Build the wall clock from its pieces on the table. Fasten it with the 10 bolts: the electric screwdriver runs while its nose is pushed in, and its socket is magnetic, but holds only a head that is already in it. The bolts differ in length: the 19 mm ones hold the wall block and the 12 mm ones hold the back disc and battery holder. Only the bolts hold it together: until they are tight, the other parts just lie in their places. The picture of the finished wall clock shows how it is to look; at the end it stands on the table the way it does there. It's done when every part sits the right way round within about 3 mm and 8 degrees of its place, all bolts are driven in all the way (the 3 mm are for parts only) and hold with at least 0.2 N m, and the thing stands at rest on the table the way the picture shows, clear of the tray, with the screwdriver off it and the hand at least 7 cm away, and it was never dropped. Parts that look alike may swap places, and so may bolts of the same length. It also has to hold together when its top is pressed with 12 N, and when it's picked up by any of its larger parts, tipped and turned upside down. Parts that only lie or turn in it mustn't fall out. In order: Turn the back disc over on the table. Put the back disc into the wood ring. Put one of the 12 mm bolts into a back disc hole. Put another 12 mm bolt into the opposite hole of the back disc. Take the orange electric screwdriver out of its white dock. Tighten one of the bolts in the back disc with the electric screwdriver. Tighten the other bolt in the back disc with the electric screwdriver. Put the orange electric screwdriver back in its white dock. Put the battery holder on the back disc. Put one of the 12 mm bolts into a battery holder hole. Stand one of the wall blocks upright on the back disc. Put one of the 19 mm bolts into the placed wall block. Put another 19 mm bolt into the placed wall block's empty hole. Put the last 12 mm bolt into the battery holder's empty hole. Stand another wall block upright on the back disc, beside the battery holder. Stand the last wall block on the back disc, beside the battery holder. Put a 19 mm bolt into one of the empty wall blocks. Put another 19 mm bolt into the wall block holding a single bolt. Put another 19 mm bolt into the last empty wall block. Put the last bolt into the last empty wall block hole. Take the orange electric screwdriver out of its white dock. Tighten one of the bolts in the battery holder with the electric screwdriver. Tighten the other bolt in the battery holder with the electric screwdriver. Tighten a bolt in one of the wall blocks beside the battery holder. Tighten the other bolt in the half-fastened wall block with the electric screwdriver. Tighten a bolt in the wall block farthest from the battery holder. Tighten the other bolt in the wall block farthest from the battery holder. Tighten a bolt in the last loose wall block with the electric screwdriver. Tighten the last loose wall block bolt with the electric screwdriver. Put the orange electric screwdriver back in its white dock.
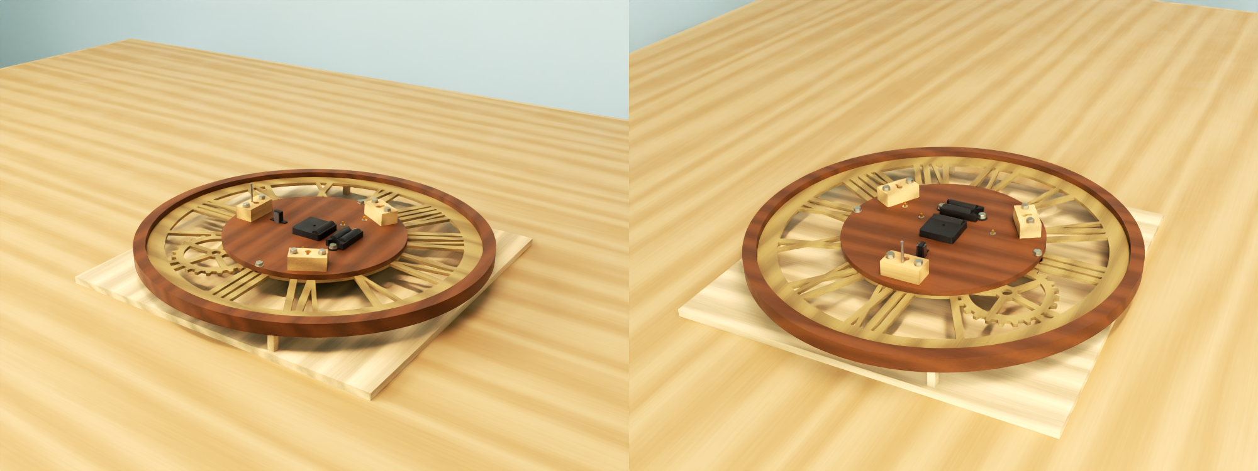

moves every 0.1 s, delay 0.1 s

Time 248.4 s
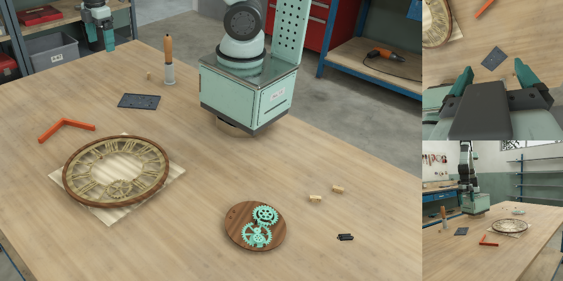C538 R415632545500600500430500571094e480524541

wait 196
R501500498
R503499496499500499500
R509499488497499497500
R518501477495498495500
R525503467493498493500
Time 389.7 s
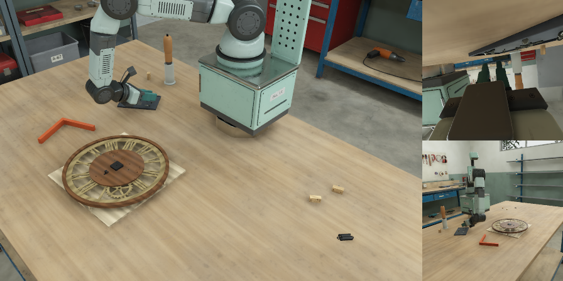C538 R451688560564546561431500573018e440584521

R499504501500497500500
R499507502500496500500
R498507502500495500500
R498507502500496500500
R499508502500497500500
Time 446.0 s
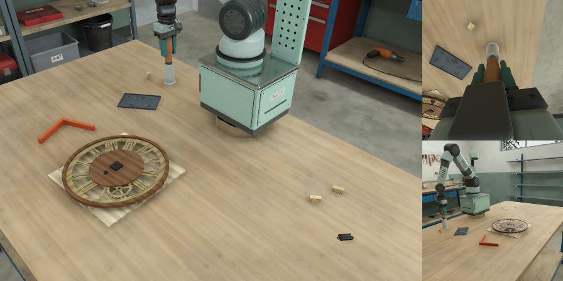C538 R463666602500600500571500571034e479533571

R500476500
R499469500
R499463500
R499459498500499500500
R496462490500497500500
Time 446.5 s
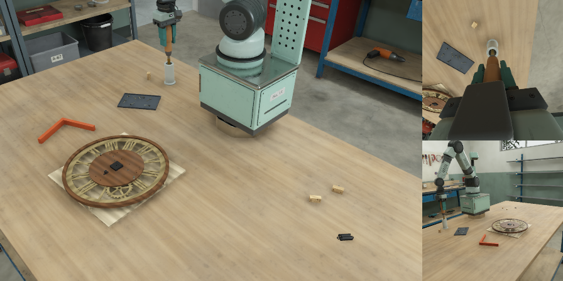C538 R463652602500600500571500571034e485525562

R492470481500494500500
R488479469500490500500
R484489460500487499500
R481496455500485500500
R482499454499485500500
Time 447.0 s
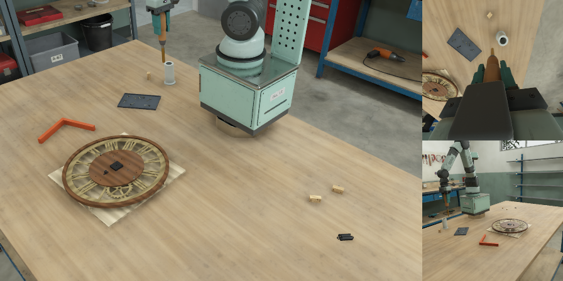C538 R459638591500600500562500579034e495518549

R483500454499485500500
R483500453500485500500
R483501452500485500500
R483502453500485500500
R483503455500485500500
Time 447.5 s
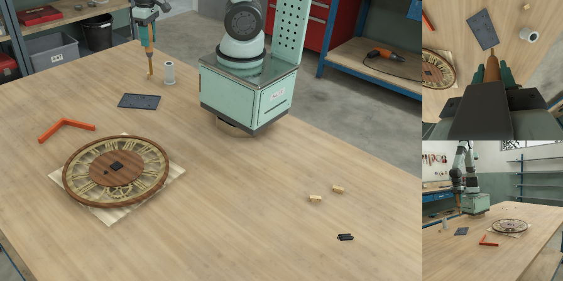C538 R449639562500600500534500594034e496517540

R483504455499485500500
R482504454499485500500
R483504456500485501500
R482504455500485501500
R481504452499485500500
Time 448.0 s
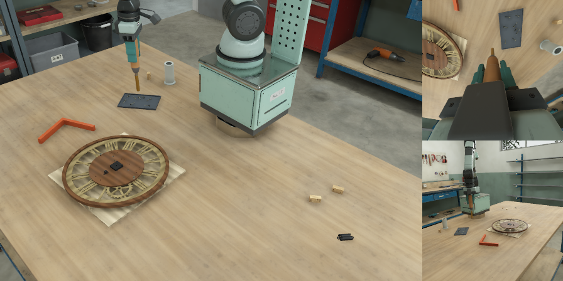C538 R441641537500600500506500600034e491519532

R482506452499486500500
R483508453500486500500
R483508454500485500500
R482508455500485500500
R482508454499485501500
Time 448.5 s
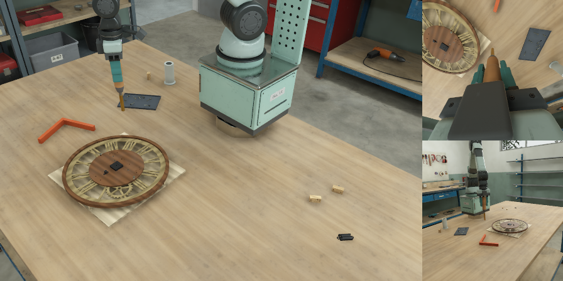C538 R432645511500600500478500598034e483524522

R482507454499485501500
R482508456500485500500
R483511458500486500500
R485513462500488500500
R487514467500490500500
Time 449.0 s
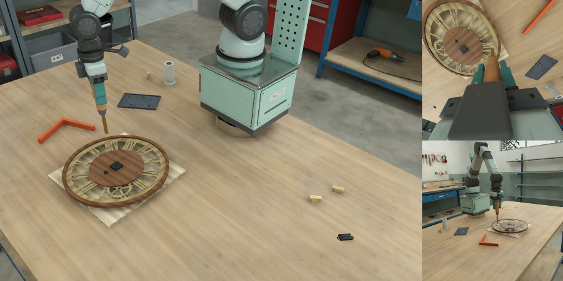C538 R423650486500600500452500588034e474533510

R492510480499494501500
R497506489499496501500
R499502496
hold
hold
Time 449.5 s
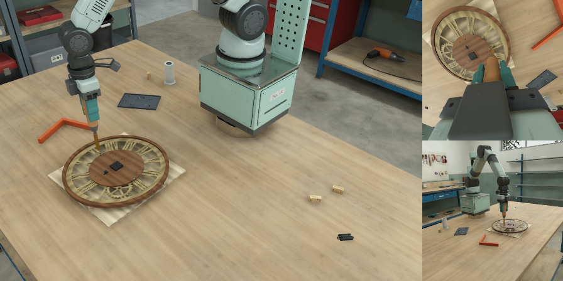C538 R419655476500600500442500582034e470539505

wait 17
R501500499
R504502495
R507504493
R505504495
R502504498
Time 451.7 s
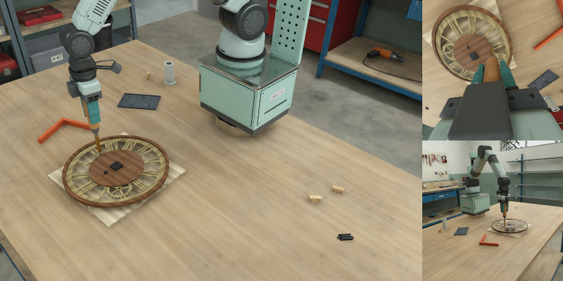C538 R421656474500600500443500582034e470540504

R500504500
R500504500
R501505500
hold
hold
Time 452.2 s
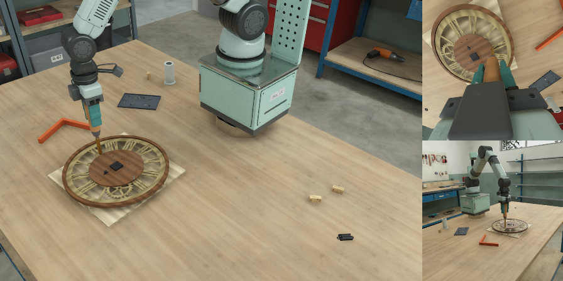C538 R421658474499600500443500582034e470540503

R501503500
R501503500
R501504500
hold
hold
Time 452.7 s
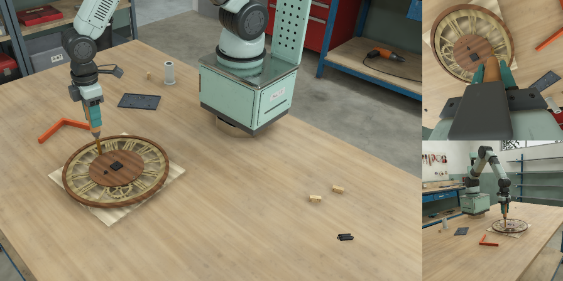C538 R421659474499600500443500582034e470541502

R501504500
hold
hold
R501504500
hold
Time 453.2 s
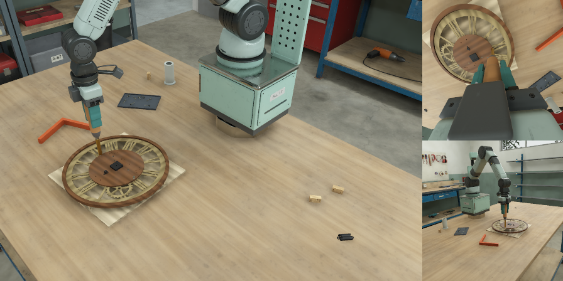C538 R421659474499600500443500582034e469541502

R501504500
hold
hold
hold
hold
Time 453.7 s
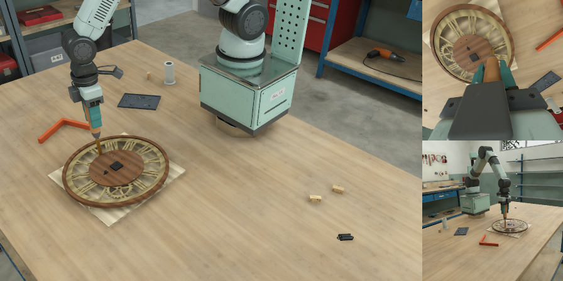C538 R421659474499600500443500582034e469541502

hold
hold
R501504500
hold
R500504500
